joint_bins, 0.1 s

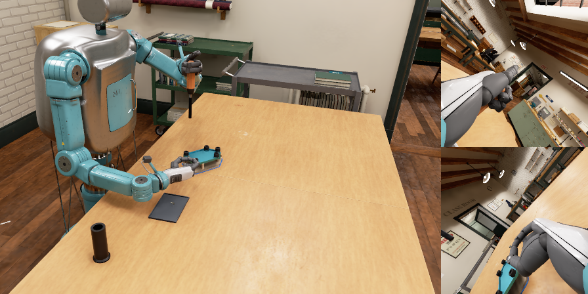R joints 9 10 7 87 103 -65 5, 473 -141 118, -6 99 10, 100 7 -7, 0, tips 18 41 105, 19 54 107, 6 45 63. L joints 62 20 -55 119 37 -26 116, 431 -124 442, -27 -95 13, -96 26 -7, 0, tips 65 -95 80, 23 -37 62, 5 -34 58. Torso joints 279. Base. Camera 862 -1297 783, -21 87 -45, 97 25 4

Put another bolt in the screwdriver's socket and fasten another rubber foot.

128 128 122 129 134 133 125 2 128 128 128 128 128 128 128 128 128 128 128 128 128 128 128 128 0 128 128 128 128 128 128 128 128 128 128 128 128 128
